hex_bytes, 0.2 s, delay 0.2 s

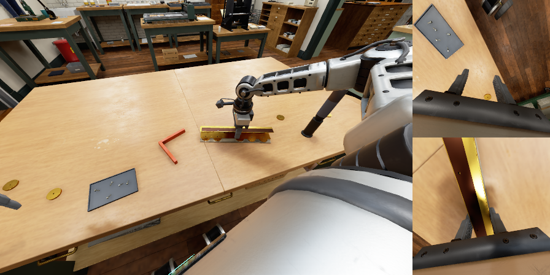R 133 433 421, 0 100 0, 2 0 100, 36. L -429 314 60, 0 100 -1, -39 -1 -92, 56. Base. Head -32 48. Camera 470, 0 74 67, 100 0 0

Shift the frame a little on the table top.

7DF7A974B8027F0740C568008008008008008007E8800800800800800
